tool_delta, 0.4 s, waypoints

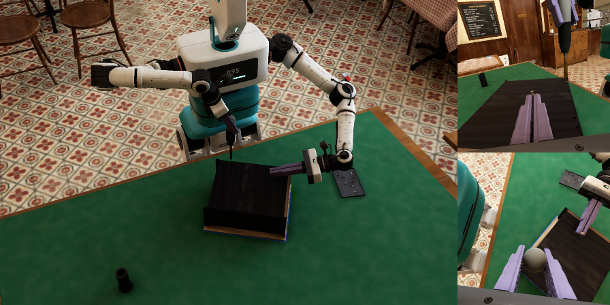R -5 1100 1218, 38 91 15, 37 0 -93, 34. L 143 1234 1116, -98 20 -3, -3 0 100, 2. Base. Camera 2160, -1 71 70, 100 2 0

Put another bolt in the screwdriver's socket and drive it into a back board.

R586599474500500500467 L499500500500500500498 B500500500
